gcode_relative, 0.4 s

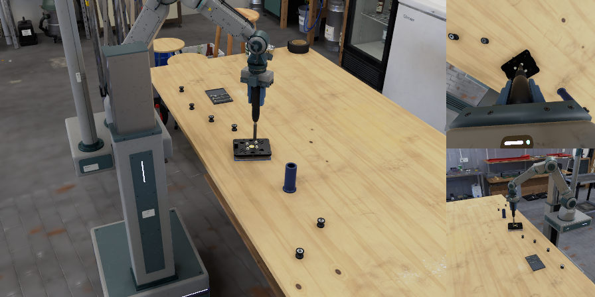R -146 -455 217, 0 1 -100, -74 -68 -1, 35. Base. Camera -1564 210 1006, 79 -30 -54, -36 -93 -1

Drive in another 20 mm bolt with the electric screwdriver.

G91 G1 X-0.5 Y-3.3 Z-1.1 A0.0 B0.0 C0.0 S24.6
